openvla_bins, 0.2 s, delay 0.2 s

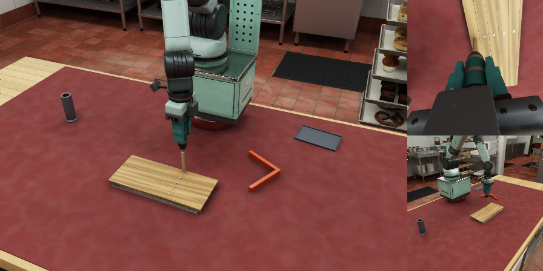R -61 -4 1099, 0 81 59, -40 54 -74, 32. Camera 811, -1 -81 -59

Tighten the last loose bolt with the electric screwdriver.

127 128 128 128 128 128 1
